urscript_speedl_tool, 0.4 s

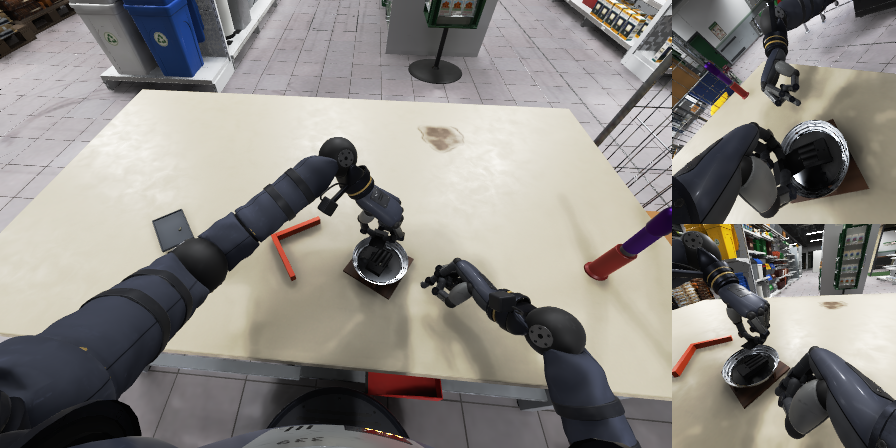R 190 548 256, -67 73 15, 13 -8 99, 0, tips 21 44 80, 17 47 124, 6 43 74, -10 40 66, -22 39 59. L 100 538 367, 3 100 -1, -93 3 36, 6, tips 17 -32 106, 18 -60 108, 7 -44 67, -10 -41 60, -21 -41 54. Base. Camera 1359, 0 80 60, 100 0 0

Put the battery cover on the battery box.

speedl(in_tool([0.000, 0.000, 0.000, 0.00, 0.00, 0.00]), a=5) # right
rq_move(255) # right
set_thumb([0.000, 0.000, 0.000]) # right
set_index([0.000, 0.000, 0.000]) # right
set_middle([0.000, 0.000, 0.000]) # right
set_ring([0.000, 0.000, 0.000]) # right
set_little([0.000, 0.000, 0.000]) # right
speedl(in_tool([-0.006, -0.009, 0.007, 0.00, 0.00, 0.00]), a=5) # left
rq_move(248) # left
set_thumb([0.000, 0.000, 0.000]) # left
set_index([0.000, 0.000, 0.000]) # left
set_middle([0.000, 0.000, 0.000]) # left
set_ring([0.000, 0.000, 0.000]) # left
set_little([0.000, 0.000, 0.000]) # left
set_base([0.000, 0.000, 0.000])
